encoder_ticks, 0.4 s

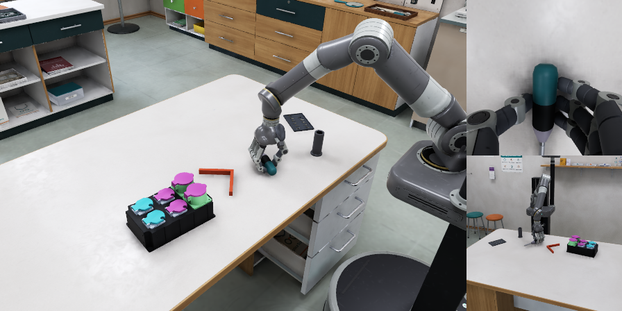R joints -40 44 -28 99 14 52 -73, 593 189 27, 0 0 -100, 52 85 0, 30, tips 0 -27 175, 30 25 178, 0 26 178, -30 26 178. Torso joints 679. Base. Camera -129 1197 915, 55 -61 -57, -74 -67 1
1588,2543,1731,3177,2205,2634,1217,30,0,-27,175,30,25,178,0,26,178,-30,26,178,679,0,0,2048

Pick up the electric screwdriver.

1597,2522,1733,3149,2183,2718,1222,15,0,-4,167,30,12,174,0,11,174,-30,11,173,679,0,0,2048
